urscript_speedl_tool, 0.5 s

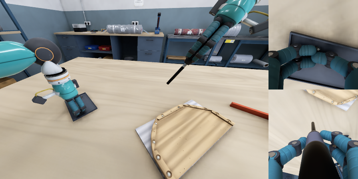R 195 82 305, -45 89 5, -51 -21 -84, 18, tips 0 -17 144, 12 19 146, -12 17 146. L -237 296 251, 3 100 -2, -81 4 59, 0, tips 0 6 128, 12 -4 129, -12 -3 130. Base. Head 12 36. Camera 298, 0 59 81, 100 0 0

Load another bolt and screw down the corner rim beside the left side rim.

speedl(in_tool([-0.002, -0.002, 0.013, 0.00, 0.00, 0.00]), a=5) # right
rq_move(248) # right
set_thumb([0.000, 0.001, -0.003]) # right
set_index([0.000, 0.000, 0.000]) # right
set_middle([0.000, 0.000, 0.000]) # right
speedl(in_tool([-0.002, 0.000, -0.020, 0.00, 0.00, 0.00]), a=5) # left
rq_move(254) # left
set_thumb([0.000, 0.000, 0.000]) # left
set_index([0.000, 0.000, 0.000]) # left
set_middle([0.000, 0.000, 0.000]) # left
set_base([0.000, 0.000, 0.000])
set_head([0.00, 0.00])
